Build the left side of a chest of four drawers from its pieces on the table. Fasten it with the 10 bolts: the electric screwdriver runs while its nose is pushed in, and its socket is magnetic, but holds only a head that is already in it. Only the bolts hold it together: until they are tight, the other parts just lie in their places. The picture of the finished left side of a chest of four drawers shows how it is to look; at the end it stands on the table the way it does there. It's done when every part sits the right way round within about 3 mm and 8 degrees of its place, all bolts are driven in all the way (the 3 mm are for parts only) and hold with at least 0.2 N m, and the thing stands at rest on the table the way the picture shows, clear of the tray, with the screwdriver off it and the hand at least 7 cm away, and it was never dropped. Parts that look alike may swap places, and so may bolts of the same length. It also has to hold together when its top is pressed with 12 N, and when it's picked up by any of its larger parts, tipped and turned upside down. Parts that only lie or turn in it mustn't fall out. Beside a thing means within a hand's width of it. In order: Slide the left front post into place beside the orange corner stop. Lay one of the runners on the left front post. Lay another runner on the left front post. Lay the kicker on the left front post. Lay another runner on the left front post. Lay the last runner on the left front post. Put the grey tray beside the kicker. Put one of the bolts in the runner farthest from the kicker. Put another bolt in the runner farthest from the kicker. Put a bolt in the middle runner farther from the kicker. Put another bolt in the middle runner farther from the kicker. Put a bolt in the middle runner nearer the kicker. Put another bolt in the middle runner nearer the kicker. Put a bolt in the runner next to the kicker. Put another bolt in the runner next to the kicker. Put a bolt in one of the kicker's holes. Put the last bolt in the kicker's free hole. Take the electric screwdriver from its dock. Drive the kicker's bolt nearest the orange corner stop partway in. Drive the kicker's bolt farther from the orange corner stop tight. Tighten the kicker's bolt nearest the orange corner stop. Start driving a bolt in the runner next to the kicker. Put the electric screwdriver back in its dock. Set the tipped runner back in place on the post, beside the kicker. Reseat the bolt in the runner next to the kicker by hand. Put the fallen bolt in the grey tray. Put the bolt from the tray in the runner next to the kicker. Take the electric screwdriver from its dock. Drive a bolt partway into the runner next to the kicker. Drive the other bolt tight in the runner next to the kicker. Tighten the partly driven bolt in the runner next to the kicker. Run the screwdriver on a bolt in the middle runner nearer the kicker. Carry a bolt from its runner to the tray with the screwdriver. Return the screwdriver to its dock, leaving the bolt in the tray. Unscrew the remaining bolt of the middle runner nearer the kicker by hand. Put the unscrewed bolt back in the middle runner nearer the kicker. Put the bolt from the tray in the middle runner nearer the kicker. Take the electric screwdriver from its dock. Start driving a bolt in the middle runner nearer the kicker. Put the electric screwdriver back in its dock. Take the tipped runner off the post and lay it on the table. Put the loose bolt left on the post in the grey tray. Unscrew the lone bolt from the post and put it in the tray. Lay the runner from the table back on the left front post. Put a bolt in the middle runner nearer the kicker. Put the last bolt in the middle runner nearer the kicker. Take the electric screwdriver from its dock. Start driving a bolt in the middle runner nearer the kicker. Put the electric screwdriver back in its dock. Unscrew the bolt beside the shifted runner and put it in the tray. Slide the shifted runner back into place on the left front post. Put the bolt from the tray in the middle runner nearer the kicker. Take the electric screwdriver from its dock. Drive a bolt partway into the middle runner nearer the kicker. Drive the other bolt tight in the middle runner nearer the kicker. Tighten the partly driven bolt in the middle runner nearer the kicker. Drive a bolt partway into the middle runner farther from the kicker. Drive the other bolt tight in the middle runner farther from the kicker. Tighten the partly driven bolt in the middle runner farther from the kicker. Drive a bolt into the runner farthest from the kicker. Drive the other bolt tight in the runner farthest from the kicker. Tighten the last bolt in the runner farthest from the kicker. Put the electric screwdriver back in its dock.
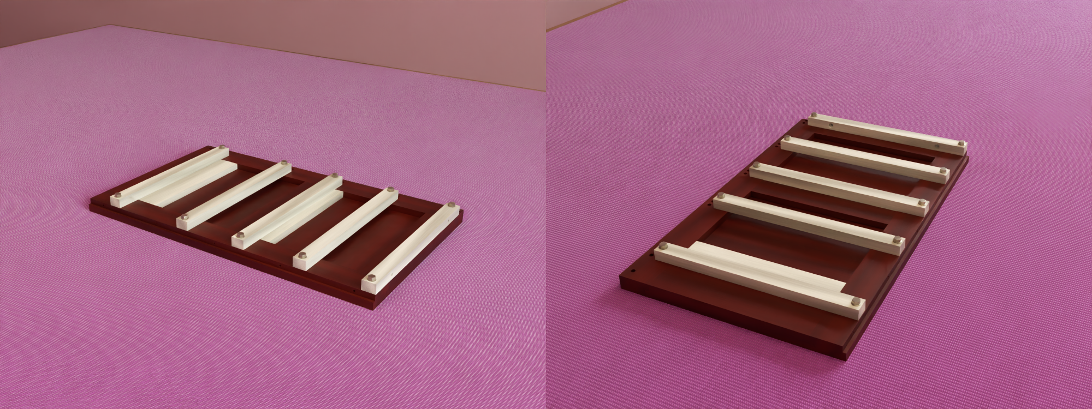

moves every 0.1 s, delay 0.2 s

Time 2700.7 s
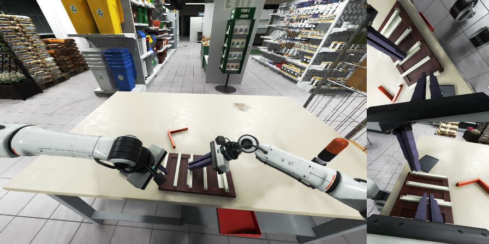C539 R513626330424565506508501600007e615575272 L487620318517593531451536420011e400542292 E504538

L483501506506507516500
L482501506506506516500
L483500506506506516500
L483501505505506516500
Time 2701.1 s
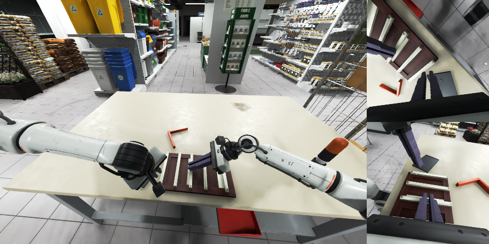C539 R513626330424565506508501600007e615575272 L479620320500591540436531430011e405540295 E504538

L483501506505506517500
L482501506504506517500
L483501505504506517500
L485503504503505515500
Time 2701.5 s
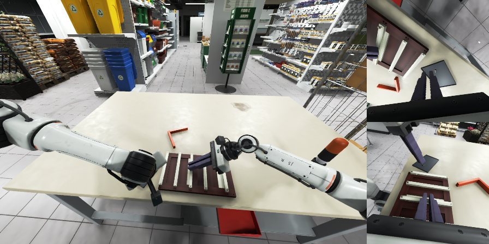C539 R513626330424565506508501600007e615575272 L472621322482586549423519439011e412538299 E504538

L489506504503503512500
L493510503502502508500
L497512501
L499510501
